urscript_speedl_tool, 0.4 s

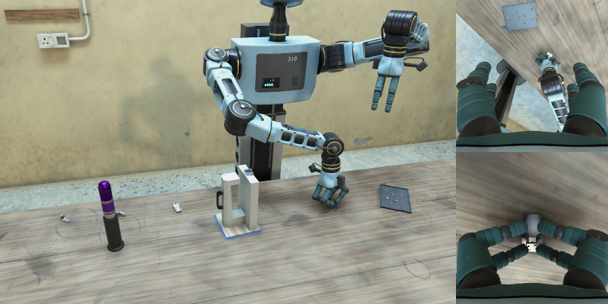R 349 710 971, 8 99 -11, 82 0 58, 11, tips 19 -13 110, 19 14 109, -19 13 109, -19 -13 109. L 472 347 1007, 0 100 0, -46 0 -89, 112, tips 19 66 131, 19 -66 131, -19 -66 131, -19 66 131. Base. Camera 709, 0 46 89, 100 0 0

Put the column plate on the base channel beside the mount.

speedl(in_tool([0.000, 0.001, -0.005, 0.00, 0.00, 0.00]), a=5) # right
rq_move(255) # right
set_thumb([0.000, 0.007, -0.010]) # right
set_index([0.000, -0.014, -0.013]) # right
set_middle([0.000, -0.015, -0.015]) # right
set_ring([0.000, 0.014, -0.013]) # right
speedl(in_tool([0.000, 0.000, 0.000, 0.00, 0.00, 0.00]), a=5) # left
rq_move(0) # left
set_thumb([0.000, 0.000, 0.000]) # left
set_index([0.000, 0.000, 0.000]) # left
set_middle([0.000, 0.000, 0.000]) # left
set_ring([0.000, 0.000, 0.000]) # left
set_base([0.000, 0.000, 0.000])
